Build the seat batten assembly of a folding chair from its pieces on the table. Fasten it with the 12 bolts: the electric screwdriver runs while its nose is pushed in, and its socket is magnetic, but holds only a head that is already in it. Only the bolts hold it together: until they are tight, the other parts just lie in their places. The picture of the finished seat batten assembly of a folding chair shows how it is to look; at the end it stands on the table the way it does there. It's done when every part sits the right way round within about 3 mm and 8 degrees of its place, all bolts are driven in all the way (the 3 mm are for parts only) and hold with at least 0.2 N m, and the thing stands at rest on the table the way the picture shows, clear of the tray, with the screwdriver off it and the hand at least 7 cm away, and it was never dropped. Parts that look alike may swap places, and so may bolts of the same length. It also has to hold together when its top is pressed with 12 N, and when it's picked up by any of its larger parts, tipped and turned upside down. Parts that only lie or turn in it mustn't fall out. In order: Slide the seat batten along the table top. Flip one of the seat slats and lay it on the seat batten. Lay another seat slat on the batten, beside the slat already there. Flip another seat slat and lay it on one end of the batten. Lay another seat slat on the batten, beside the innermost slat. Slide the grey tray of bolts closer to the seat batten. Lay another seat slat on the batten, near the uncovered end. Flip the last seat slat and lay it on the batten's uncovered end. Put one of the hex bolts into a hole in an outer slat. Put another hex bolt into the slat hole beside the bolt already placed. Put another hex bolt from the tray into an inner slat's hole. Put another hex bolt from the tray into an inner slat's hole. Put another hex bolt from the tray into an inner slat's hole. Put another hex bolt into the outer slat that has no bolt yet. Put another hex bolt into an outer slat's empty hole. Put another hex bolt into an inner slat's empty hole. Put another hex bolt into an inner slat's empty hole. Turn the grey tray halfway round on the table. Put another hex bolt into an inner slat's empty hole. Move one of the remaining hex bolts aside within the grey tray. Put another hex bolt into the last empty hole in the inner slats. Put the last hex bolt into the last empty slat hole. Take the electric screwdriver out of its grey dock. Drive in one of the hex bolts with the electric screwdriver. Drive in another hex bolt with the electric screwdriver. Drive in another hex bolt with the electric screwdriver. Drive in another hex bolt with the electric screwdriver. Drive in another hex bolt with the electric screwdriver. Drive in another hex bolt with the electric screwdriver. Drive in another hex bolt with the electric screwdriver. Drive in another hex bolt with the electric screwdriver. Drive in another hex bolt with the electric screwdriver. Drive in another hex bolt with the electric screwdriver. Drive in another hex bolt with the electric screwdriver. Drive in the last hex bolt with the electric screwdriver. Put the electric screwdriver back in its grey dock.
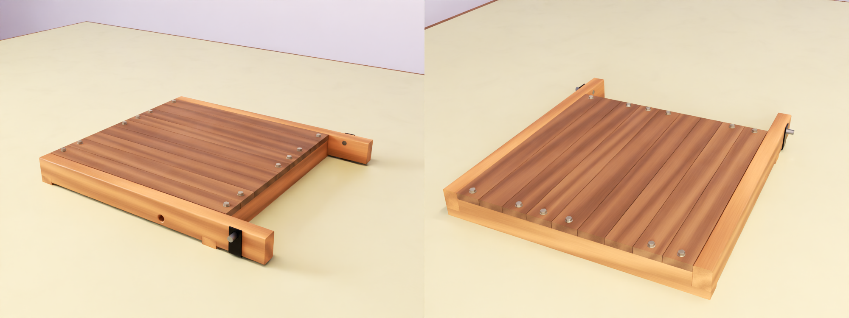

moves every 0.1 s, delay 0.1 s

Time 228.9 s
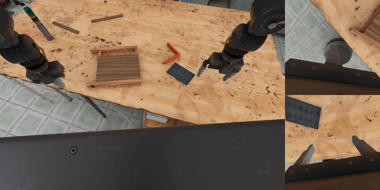C565 R580622329500600500598500480110e631528304 L407623319500600499595500531000e361524291

R500468499e500468503 L500468499e499467502
R500467500e501466503 L500466500e499466503
R500468500e501468504 L500468500e498467504
R500471500e501471505 L500472500e498470505
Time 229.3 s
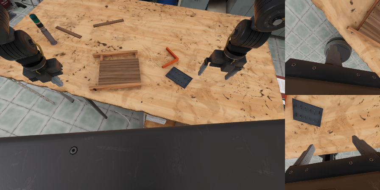C565 R580619329500600500598500480110e631527304 L407620319500600499595500531000e361523290

R500476500e502476505 L500477500e497475506
R500483500e502482506 L500482500e496482506
R500491500e502489505 L500490500e496490505
hold
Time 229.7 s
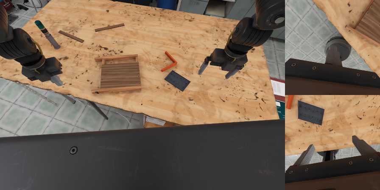C565 R580619329500600500598500480110e630527304 L407620319500600499595500531000e361523291

hold
hold
hold
hold
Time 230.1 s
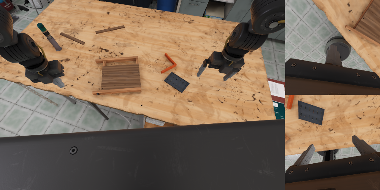C565 R580622329500600500598500480110e631529304 L407623319500600499595500531000e361525291

hold
B500500498
R502499499500501500500 L501499502 B500500494
R505499496500502500500 L504499504500501500500 B500500488
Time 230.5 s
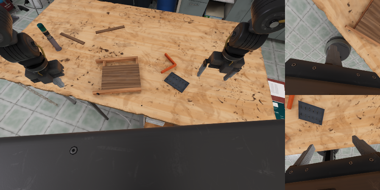C565 R580621329500600500598500480110e631529305 L407623319500600499595500531000e361525291

R509500494500502500500 L508499506500502500500 B500500482
R511500493500502500500 L510500507500503500500 B500500476
R511500492500503500500 L511500508500503500500 B500500471
R511500491500503500500 L510500508500503500500 B500500465
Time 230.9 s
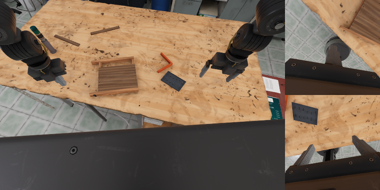C565 R583621327500600500597500478110e633530302 L409622322500600499596500529000e363525294

R510500491500503500500 L510499508500503500500 B500500460
R510500491500503500500 L510499508500503500500 B500500454
R510500492500502500500 L510499507500502500500 B500500450
R509500493500502500500 L509500507500502500500 B500500445
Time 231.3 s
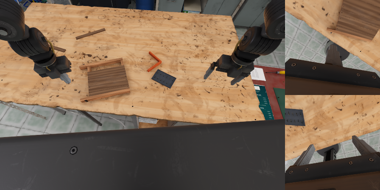C565 R588621323500600500596500473110e640531293 L414622325500600499597500524000e370525301

R508500493500502500500 L508500507500502500500 B500500441
R508500493500502500500 L508500506500502500500 B500500437
R508500493500502500500 L508500505500502500500 B500500433
R508500493500502500500 L508499505500502500500 B500500428
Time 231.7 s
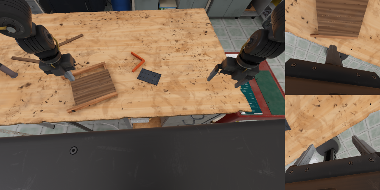C565 R591621320500600500595500470110e643532288 L418623328500600499598500522000e374525305

R507500493500502500500 L508499505501502500500 B500500425
R506499494500502500500 L507499505501502500500 B500500423
R505499495 L505500503500502500500 B500500421
R504499495500501500500 L504500503 B500500419
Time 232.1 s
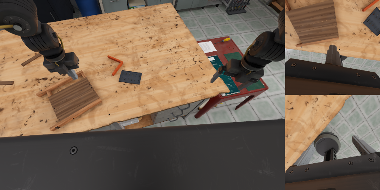C565 R593621318500600500595500467110e645533284 L420622330500600499598500519000e376525307

R503500496500501500500 L504500502500501500500 B500500417
R503500496500502500500 L505499503 B500500414
R504500496 L505499503500501500500 B500500412
R504500496 B500500412
